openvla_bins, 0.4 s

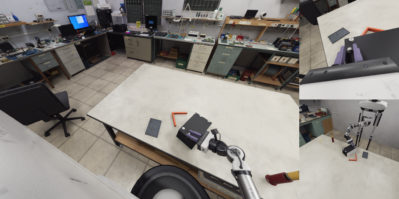R 251 214 635, -62 -18 76, 73 -48 48, 24. Base. Head 25 45. Camera 715, 0 -71 -70

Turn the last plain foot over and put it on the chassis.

126 125 129 71 165 90 55 128 128 128 128 128
